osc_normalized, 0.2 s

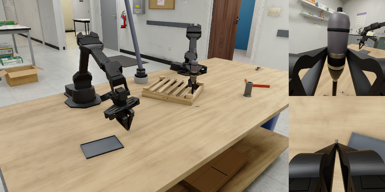R 560 -522 65, 6 13 -99, 11 -99 -12, 2. L 487 -29 189, 65 -75 9, -75 -66 -1, 35. Camera 1199 -960 512, -71 59 -37, 64 77 0

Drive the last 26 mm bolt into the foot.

[0.014, 0.286, 0.064, 0.140, -0.076, 0.193, 1.00, -0.001, 0.000, -0.002, 0.000, 0.000, 0.000, 0.25]
